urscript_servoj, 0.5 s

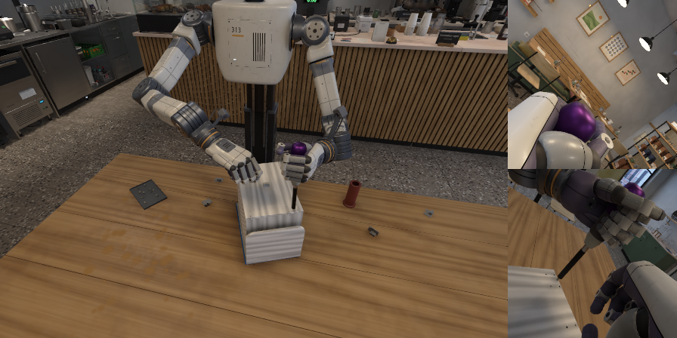R joints 59 14 -62 76 77 -46 -25, 615 107 267, 12 32 -94, 33 88 34, 4, tips 18 33 106, 19 61 108, 7 44 74, -10 40 66, -21 39 60. L joints 17 21 -3 96 95 -35 24, 632 167 378, 24 -97 9, -96 -25 -10, 0, tips 36 -63 104, 19 -34 73, 5 -34 72, -9 -31 65, -22 -30 62. Torso joints 795. Base. Camera 1101 232 712, -77 -17 -62, -22 98 0
servoj([1.0365, 0.2492, -1.0848, 1.3308, 1.3466, -0.8017, -0.4288]) # right
rq_move(244) # right
set_thumb([0.018, 0.033, 0.106]) # right
set_index([0.019, 0.061, 0.108]) # right
set_middle([0.007, 0.044, 0.074]) # right
set_ring([-0.010, 0.040, 0.066]) # right
set_little([-0.021, 0.039, 0.060]) # right
servoj([0.2958, 0.3725, -0.0512, 1.6685, 1.6643, -0.6154, 0.4258]) # left
rq_move(255) # left
set_thumb([0.036, -0.063, 0.104]) # left
set_index([0.019, -0.034, 0.073]) # left
set_middle([0.005, -0.034, 0.072]) # left
set_ring([-0.009, -0.031, 0.065]) # left
set_little([-0.022, -0.030, 0.062]) # left
set_torso([0.795])
set_base([0.000, 0.000, 0.0000])

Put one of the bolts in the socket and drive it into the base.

servoj([1.0362, 0.2499, -1.0848, 1.3322, 1.3461, -0.8015, -0.4279]) # right
rq_move(245) # right
set_ring([-0.010, 0.040, 0.065]) # right
set_little([-0.021, 0.039, 0.059]) # right
servoj([0.3017, 0.3716, -0.0467, 1.6525, 1.6753, -0.6240, 0.4133]) # left
set_thumb([0.033, -0.074, 0.097]) # left
set_index([0.021, -0.044, 0.054]) # left
set_middle([0.008, -0.042, 0.055]) # left
set_ring([-0.010, -0.041, 0.054]) # left
set_little([-0.022, -0.039, 0.051]) # left
set_base([0.000, 0.000, -0.0003])
